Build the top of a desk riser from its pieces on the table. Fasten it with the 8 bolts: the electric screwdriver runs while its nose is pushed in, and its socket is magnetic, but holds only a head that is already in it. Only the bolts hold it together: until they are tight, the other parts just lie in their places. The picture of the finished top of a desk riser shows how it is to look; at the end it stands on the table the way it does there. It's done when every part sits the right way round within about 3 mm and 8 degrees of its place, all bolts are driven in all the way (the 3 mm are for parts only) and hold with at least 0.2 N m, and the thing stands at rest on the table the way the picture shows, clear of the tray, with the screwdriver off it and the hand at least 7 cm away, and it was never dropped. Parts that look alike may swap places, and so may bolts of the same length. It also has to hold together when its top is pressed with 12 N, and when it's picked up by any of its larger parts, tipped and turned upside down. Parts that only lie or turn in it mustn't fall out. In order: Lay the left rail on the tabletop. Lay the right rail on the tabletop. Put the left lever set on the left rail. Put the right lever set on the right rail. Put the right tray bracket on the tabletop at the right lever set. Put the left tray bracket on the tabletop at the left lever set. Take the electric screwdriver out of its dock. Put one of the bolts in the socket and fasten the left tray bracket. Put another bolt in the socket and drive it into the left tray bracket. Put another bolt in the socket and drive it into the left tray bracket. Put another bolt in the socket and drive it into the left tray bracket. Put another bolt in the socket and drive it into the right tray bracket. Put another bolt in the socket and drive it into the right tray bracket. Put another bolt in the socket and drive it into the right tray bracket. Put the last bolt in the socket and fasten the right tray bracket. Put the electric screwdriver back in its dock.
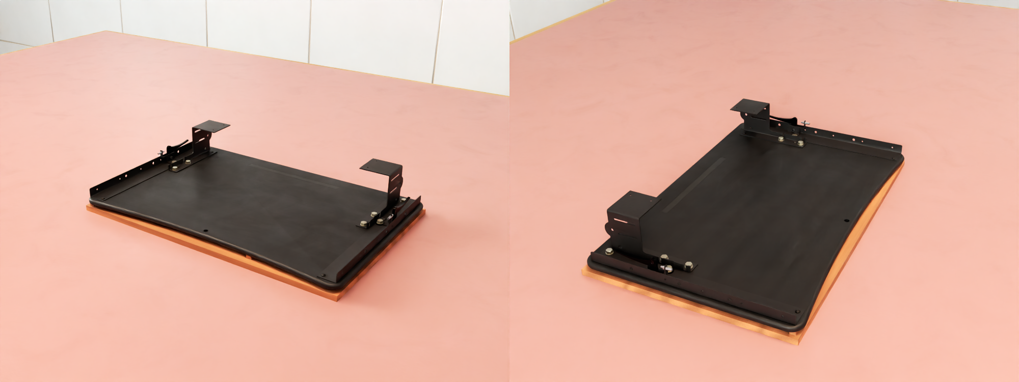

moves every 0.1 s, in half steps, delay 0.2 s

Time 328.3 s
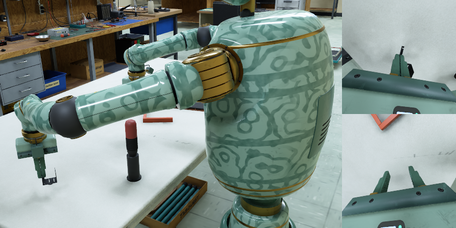C522 R471631588498600500594502466052e541561609 L405645492499600501592501538001e451572436

hold
hold
hold
L499498498502500499500
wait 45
L503498503
R502496493497504503500 L511496511501500498500
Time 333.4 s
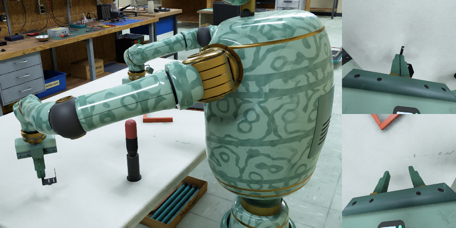C522 R471631588498600500594502466052e541561609 L405645492499600501592500538001e451572436

R502490485494508508503 L523494525502498493500
R504484478491514511500 L539490543507496488500e497494518
R506480469487520514492 L552488562510494485500
R507476459482524517500 L562484574512494482500
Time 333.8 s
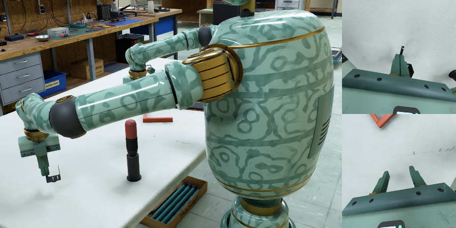C522 R471631587496600498593503464055e542561610 L407644494501600502592498539001e451573437

R508474452479528520492 L564484576511494480500
R508472448477528521500 L567482579513492478500
R507468448475528521500 L569482578513492478500
R507468450474528520500 L569482578511494478500
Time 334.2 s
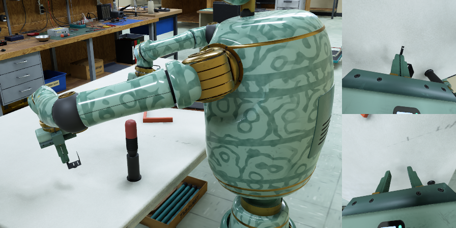C522 R472625577480597487583510444045e548560614 L421641511515598512589481542001e451572443

R509470450472528518500 L570480580511494478500
R508472452471526516500 L568480581513494478500
R506474453471524514500 L568480583512494476500
R500482456475520513500 L566482583510492476500e508506552
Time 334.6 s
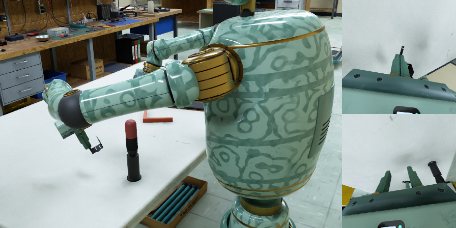C522 R473618566462589475568508427045e556562618 L436637529530593521582464545001e451574451

R498494461480516510500 L566482583511492478500
R492506469486510508500 L562480576511494478500
R489514476491506505500 L553480566509496481500
R489516484 L540486549506496486500
